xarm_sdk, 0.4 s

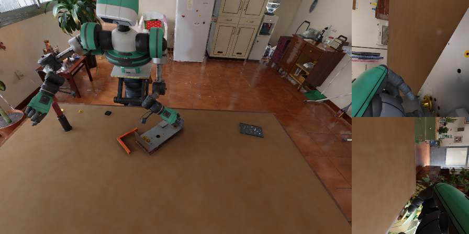R 588 -344 932, 26 -66 -71, 93 37 0, 23, tips 15 21 124, 15 74 125, 7 44 74, -10 40 66, -21 39 59. L 457 346 825, -45 43 -78, -66 -75 -4, 9, tips 15 -29 125, 16 -64 125, 6 -44 74, -10 -40 66, -21 -39 60. Base. Camera 1153 297 1515, -74 5 -68, 0 100 7
right.set_servo_cartesian([587.8, -343.7, 931.6, -180.0, 44.9, 111.5])
right.set_gripper_position(204)
right.move_thumb(15.1, 20.9, 124.0)
right.move_index(15.1, 73.6, 125.5)
right.move_middle(6.7, 44.1, 73.9)
right.move_ring(-9.8, 40.2, 66.0)
right.move_little(-21.4, 38.9, 59.5)
left.set_servo_cartesian([457.0, 346.4, 825.1, -177.1, 38.3, -39.4])
left.set_gripper_position(84)
left.move_thumb(15.1, -29.4, 124.7)
left.move_index(15.7, -63.7, 125.1)
left.move_middle(6.2, -44.1, 74.2)
left.move_ring(-10.1, -40.2, 65.8)
left.move_little(-21.2, -39.2, 59.5)
base.move(0.0, 0.0, 0.0)

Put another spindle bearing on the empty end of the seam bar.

right.set_servo_cartesian([587.9, -343.9, 931.5, -180.0, 44.9, 111.5])
right.set_gripper_position(199)
right.move_thumb(15.2, 20.7, 124.0)
right.move_index(14.6, 73.0, 125.6)
right.move_middle(6.6, 44.1, 73.9)
right.move_ring(-9.9, 40.3, 66.0)
right.move_little(-21.3, 38.8, 60.0)
left.set_servo_cartesian([457.3, 346.3, 809.2, -177.0, 38.2, -38.9])
left.set_gripper_position(86)
left.move_thumb(15.0, -29.5, 124.7)
left.move_index(15.5, -64.1, 125.1)
left.move_middle(6.1, -44.0, 74.2)
left.move_ring(-10.1, -40.3, 65.4)
left.move_little(-21.2, -39.2, 59.7)
base.move(0.2, 0.0, 0.0)
